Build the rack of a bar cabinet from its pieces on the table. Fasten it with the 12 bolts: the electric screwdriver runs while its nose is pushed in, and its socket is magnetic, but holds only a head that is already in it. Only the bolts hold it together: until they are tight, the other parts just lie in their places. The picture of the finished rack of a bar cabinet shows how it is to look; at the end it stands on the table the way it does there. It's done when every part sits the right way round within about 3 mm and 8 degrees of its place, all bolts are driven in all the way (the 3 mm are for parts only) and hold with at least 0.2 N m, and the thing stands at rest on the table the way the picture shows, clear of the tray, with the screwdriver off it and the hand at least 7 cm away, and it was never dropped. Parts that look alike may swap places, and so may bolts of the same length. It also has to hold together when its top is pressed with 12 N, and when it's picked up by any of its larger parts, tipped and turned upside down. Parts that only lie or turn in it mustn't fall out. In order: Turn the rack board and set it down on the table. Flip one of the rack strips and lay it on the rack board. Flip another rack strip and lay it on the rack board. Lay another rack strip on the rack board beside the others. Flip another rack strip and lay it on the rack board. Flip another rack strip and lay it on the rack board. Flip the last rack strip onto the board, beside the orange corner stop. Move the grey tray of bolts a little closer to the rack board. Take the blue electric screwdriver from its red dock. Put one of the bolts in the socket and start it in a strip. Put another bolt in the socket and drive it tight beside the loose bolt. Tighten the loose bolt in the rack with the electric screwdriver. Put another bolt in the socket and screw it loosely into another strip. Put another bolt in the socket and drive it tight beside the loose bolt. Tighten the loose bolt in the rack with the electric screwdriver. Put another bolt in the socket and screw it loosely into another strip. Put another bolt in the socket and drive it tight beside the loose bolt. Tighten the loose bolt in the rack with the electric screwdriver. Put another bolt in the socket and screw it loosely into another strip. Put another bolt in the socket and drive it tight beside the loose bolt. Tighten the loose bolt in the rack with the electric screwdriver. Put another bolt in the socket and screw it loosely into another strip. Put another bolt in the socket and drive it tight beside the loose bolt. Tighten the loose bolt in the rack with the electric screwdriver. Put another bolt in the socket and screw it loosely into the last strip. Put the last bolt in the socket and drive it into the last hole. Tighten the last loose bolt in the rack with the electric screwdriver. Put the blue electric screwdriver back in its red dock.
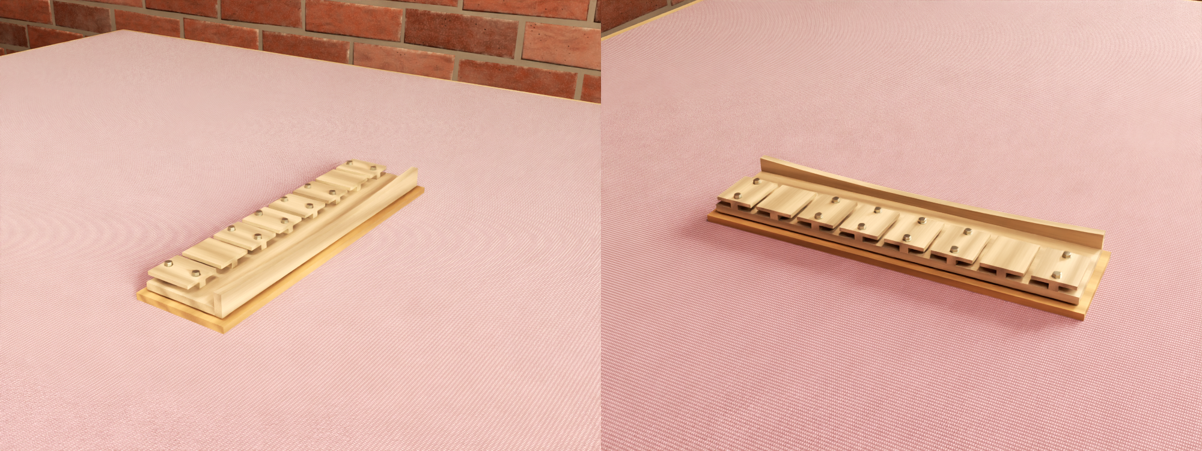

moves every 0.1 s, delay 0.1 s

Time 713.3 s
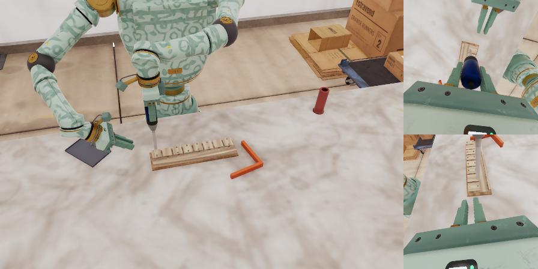C543 R437715467576562519534485407013e358660515 L459679466497600501478499597037e517628510

R472504515471460498500
R472503516472458497500
R472503516475458496500
R471504516476457495500
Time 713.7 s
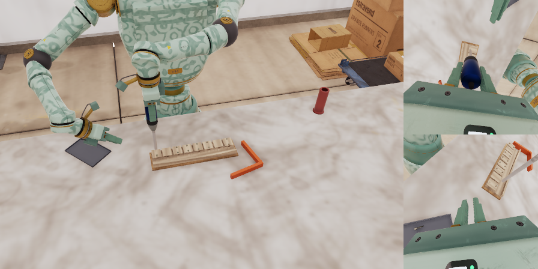C543 R424716473564571530575453453013e354658517 L459679466497600501478499597037e517628510

R471504516478457493500
R471504516480456493500
R473504516483455492500
R473505516485456491500
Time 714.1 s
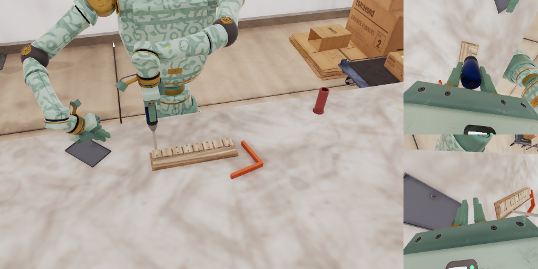C543 R412717479548578541577440523013e352657520 L459679466497600501478499597037e517628510

R475510515490466493500
R479514513494478495500
R489514507497489498500e501509506
R496513502
